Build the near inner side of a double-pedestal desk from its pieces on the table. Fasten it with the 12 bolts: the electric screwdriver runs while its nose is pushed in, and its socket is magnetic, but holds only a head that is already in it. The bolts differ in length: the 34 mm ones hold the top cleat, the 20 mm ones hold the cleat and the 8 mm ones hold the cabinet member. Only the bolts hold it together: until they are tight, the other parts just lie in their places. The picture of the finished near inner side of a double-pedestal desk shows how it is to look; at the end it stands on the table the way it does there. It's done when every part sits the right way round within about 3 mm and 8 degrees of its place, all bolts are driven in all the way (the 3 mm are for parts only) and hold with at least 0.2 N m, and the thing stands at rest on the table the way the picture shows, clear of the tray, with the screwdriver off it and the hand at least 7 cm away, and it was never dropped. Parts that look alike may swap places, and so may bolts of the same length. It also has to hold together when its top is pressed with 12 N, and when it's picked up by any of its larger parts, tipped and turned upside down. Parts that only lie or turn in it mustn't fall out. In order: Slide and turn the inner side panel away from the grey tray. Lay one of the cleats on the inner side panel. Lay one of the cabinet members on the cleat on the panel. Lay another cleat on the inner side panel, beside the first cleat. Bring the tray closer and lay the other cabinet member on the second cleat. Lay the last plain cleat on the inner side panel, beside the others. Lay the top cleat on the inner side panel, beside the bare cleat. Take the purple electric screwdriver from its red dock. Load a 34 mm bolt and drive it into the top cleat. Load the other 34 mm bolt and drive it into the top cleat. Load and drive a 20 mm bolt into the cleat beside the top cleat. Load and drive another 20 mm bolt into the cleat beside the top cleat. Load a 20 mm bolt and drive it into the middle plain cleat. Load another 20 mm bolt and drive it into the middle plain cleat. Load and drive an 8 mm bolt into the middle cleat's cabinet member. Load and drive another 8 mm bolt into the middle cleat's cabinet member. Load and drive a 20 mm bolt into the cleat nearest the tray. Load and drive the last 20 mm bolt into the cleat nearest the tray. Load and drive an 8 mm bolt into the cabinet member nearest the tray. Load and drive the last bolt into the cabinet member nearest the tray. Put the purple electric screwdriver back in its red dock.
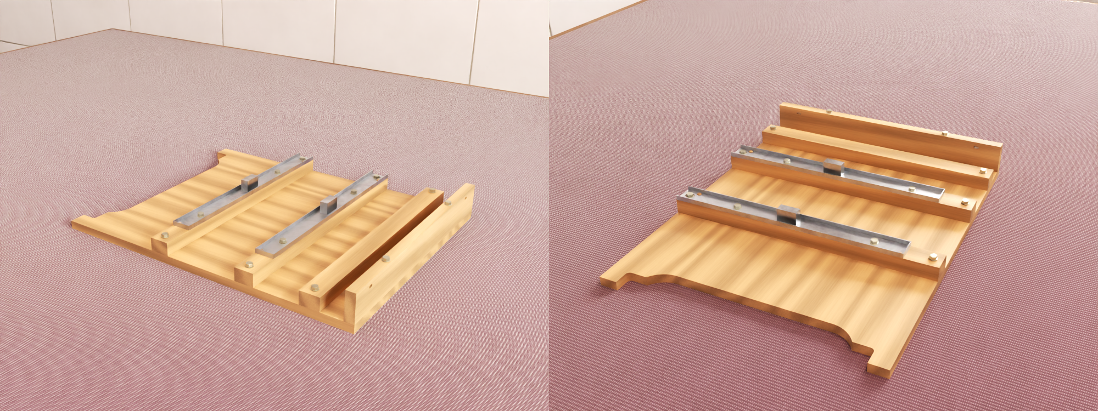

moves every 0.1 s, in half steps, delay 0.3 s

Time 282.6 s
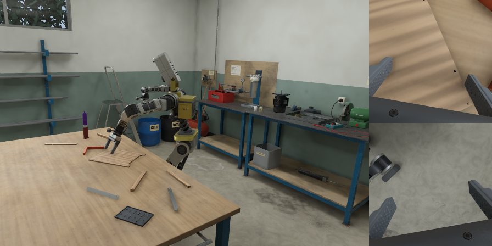C515 R410638865500600500426500567110e470582905 L364677708459586470441500581110e416592670

L502504500
L500502498500502498500
hold
hold
hold
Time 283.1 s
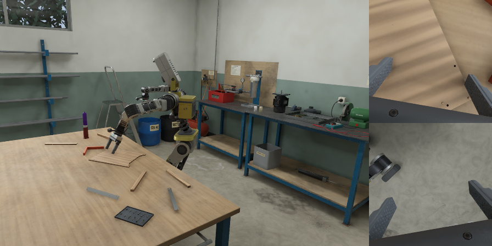C515 R410638865500600500426500567110e470582905 L365677709459586471442500581110e416592670

hold
hold
hold
hold
hold
R500500500
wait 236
L498496500
L498490500
L498478498502498500500
L500468492502496498500
L497464479507494497500
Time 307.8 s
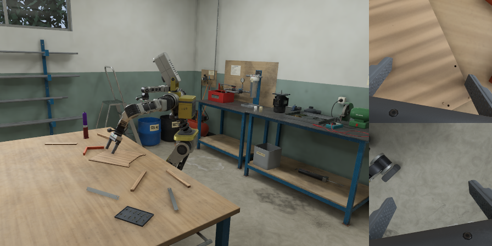C515 R410638865500600500426500567110e470582905 L365676708460587471442500581110e417592670

L493464466512490494500
L492472445516482491500
L487482429521476488500
L486494415524472485500
L484500406524468483500
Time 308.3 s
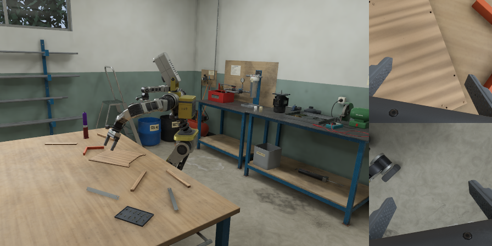C515 R410638865500600500426500567110e470582905 L364668703464590474437497577110e422590665

L487504403525466481500
L488506405523466481500
L489506411520468482500
L489508420518470484500
L490512434514476485500
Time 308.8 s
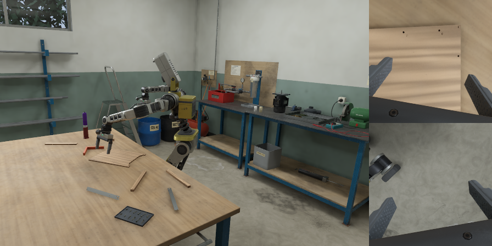C515 R410638865500600500426500567110e470582905 L360667676486598489415494552110e432590660

L491518451509482488500
L495524468506488493500
L498526481503494497500e481502512
L500520492
L500514498
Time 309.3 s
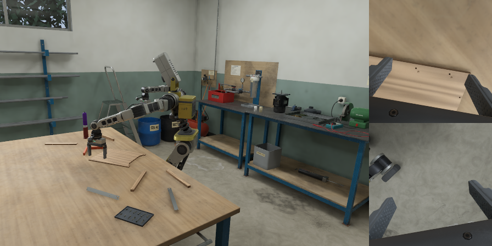C515 R410638865500600500426500567110e470582905 L358670662499600500406500535110e427591662

hold
L500502500
hold
hold
hold
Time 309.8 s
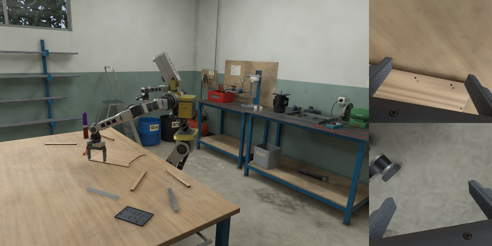C515 R410638865500600500426500567110e470581905 L358674660500600500406500533110e424591664

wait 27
L500504500
L500508500
L500514500
L500518500
L502518502
L503514505
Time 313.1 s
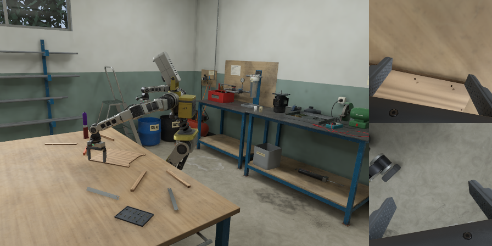C515 R410638865500600500426500567110e470581905 L358676660500600500406500533110e424592665

L501508515500502500500
L501504525500506500500
L497502540500512500500
L496500556500518500500
L494498570500522500500
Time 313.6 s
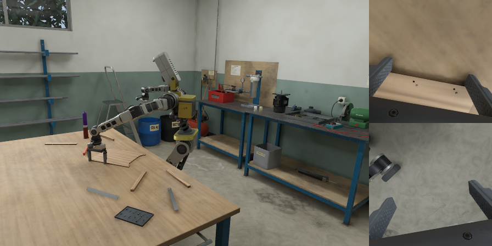C515 R410638865500600500426500567110e470581905 L358679662500600500406500535110e423593665

L497498575500524498500
L502498574502524498500
L505498569502524498500
L509498568502524498500
L509500568500522500500
